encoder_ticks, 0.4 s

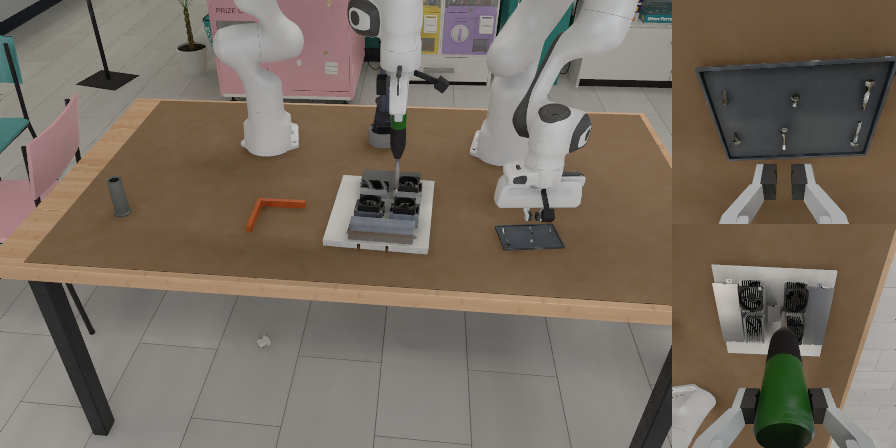R joints 17 4 32 116 -2 60 -40, 437 61 316, -1 1 -100, 100 0 -1, 37. L joints -66 25 48 151 -57 21 -139, 449 402 49, 0 0 -100, 10 -99 0, 11. Camera 1746 107 939, -80 -12 -59, -13 99 -3
2240,2098,2410,3372,2020,2728,1590,37,1301,2327,2591,3769,1398,2292,465,11

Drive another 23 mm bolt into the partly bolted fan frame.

2239,2098,2409,3374,2021,2726,1588,0,1301,2327,2591,3769,1398,2292,465,11
